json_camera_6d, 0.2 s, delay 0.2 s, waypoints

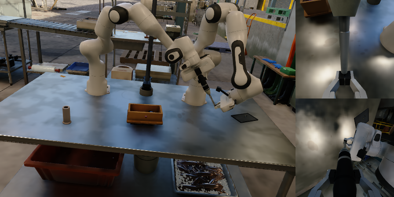R 324 -113 1419, 48 86 20, 87 -44 -22, 34. L 422 49 1456, -78 45 43, 28 -37 89, 2. Camera 1460, 9 -91 -40
{"right": {"position": [0.324, -0.113, 1.419], "rotation": [0.102, -0.276, 0.956, 0.872, -0.438, -0.220], "gripper": 0.034}, "left": {"position": [0.422, 0.049, 1.456], "rotation": [-0.559, -0.812, -0.167, 0.278, -0.373, 0.885], "gripper": 0.002}}

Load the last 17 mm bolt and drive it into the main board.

{"right": {"position": [0.323, -0.115, 1.417], "rotation": [0.102, -0.278, 0.955, 0.875, -0.432, -0.219], "gripper": 0.024}, "left": {"position": [0.421, 0.046, 1.456], "rotation": [-0.556, -0.814, -0.168, 0.278, -0.373, 0.885], "gripper": 0.000}}
